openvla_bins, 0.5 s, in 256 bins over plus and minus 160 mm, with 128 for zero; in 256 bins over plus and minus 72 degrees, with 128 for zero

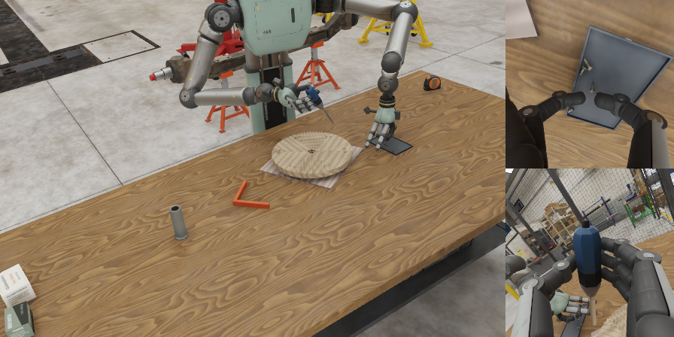R 215 -258 1790, 71 16 -69, -49 82 -31, 25, tips 0 -23 145, 23 20 147, 0 20 146, -23 19 146. L 526 -108 1964, 8 90 42, 69 -36 63, 10, tips 0 15 129, 23 -103 129, 0 -13 131, -23 -103 129. Base. Camera 1801, -11 -84 -53

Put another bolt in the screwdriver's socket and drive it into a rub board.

133 127 127 130 131 128 20 128 128 128 128 128 128 128 128 128 128 128 128 128 128 128 128 128 128 20 128 128 128 128 128 128 128 128 128 128 128 128 128 128 128
